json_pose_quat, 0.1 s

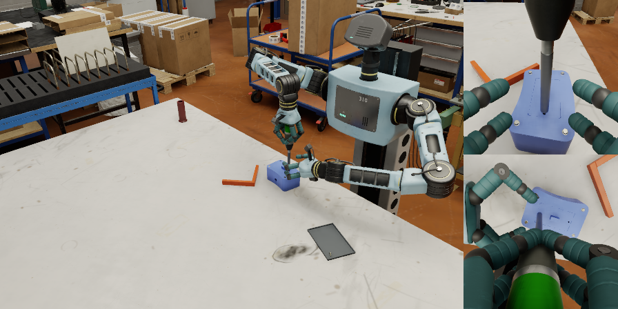R 399 -83 204, -3 0 -100, 18 -98 0, 0, tips 20 -4 125, 19 6 126, -19 10 128, -19 -15 130. L 403 -65 107, -2 -95 -30, -100 2 0, 54, tips 19 35 118, 19 -35 118, -19 -35 118, -19 35 118. Base. Camera 1352 833 929, -52 -69 -51, -78 63 -6
{"right": {"position": [0.399, -0.083, 0.204], "rotation": [0.001, -0.996, -0.088, 0.015], "gripper": 0.000, "thumb": [0.020, -0.004, 0.125], "index": [0.019, 0.006, 0.126], "middle": [-0.019, 0.010, 0.128], "ring": [-0.019, -0.015, 0.130]}, "left": {"position": [0.403, -0.065, 0.107], "rotation": [0.423, 0.563, -0.576, 0.415], "gripper": 0.054, "thumb": [0.019, 0.035, 0.118], "index": [0.019, -0.035, 0.118], "middle": [-0.019, -0.035, 0.118], "ring": [-0.019, 0.035, 0.118]}, "base": [0.000, 0.000, 0.000]}

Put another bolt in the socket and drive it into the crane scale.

{"right": {"position": [0.399, -0.083, 0.201], "rotation": [0.002, -0.996, -0.089, 0.014], "thumb": [0.018, 0.010, 0.117], "index": [0.019, -0.022, 0.107], "middle": [-0.019, -0.022, 0.105], "ring": [-0.019, 0.022, 0.104]}, "left": {"position": [0.402, -0.065, 0.107], "middle": [-0.019, -0.036, 0.118], "ring": [-0.019, 0.036, 0.117]}}
